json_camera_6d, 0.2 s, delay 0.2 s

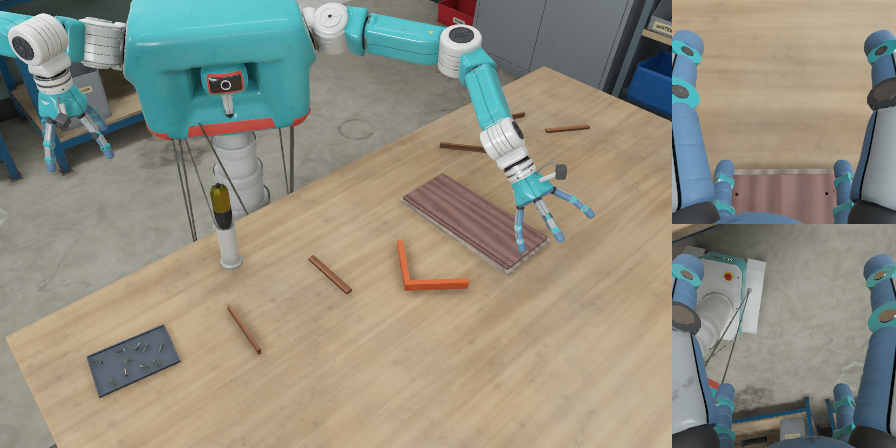R -498 -153 1106, 0 73 68, -93 -25 28, 126, tips 0 -73 123, 72 0 123, 0 72 123, -72 0 123. L 442 14 1156, 50 87 0, -25 15 -96, 126, tips 0 73 123, 73 0 123, 0 -73 123, -73 0 123. Base. Camera 903, 0 -73 -68
{"right": {"position": [-0.498, -0.153, 1.106], "rotation": [-0.375, 0.630, -0.680, -0.927, -0.253, 0.276], "gripper": 0.126, "thumb": [0.000, -0.073, 0.123], "index": [0.072, 0.000, 0.123], "middle": [0.000, 0.072, 0.123], "ring": [-0.072, 0.000, 0.123]}, "left": {"position": [0.442, 0.014, 1.156], "rotation": [0.830, -0.478, -0.289, -0.249, 0.147, -0.957], "gripper": 0.126, "thumb": [0.000, 0.073, 0.123], "index": [0.073, 0.000, 0.123], "middle": [0.000, -0.073, 0.123], "ring": [-0.073, 0.000, 0.123]}, "base": [0.000, 0.000, 0.000]}

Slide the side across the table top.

{"right": {"position": [-0.499, -0.153, 1.106], "rotation": [-0.375, 0.631, -0.680, -0.927, -0.254, 0.276], "gripper": 0.126, "thumb": [0.000, -0.073, 0.123], "index": [0.072, 0.000, 0.123], "middle": [0.000, 0.072, 0.123], "ring": [-0.072, 0.000, 0.123]}, "left": {"position": [0.453, 0.053, 1.178], "rotation": [0.828, -0.481, -0.289, -0.251, 0.144, -0.957], "gripper": 0.126, "thumb": [0.000, 0.073, 0.123], "index": [0.073, 0.000, 0.123], "middle": [0.000, -0.073, 0.123], "ring": [-0.073, 0.000, 0.123]}, "base": [0.000, 0.000, 0.000]}
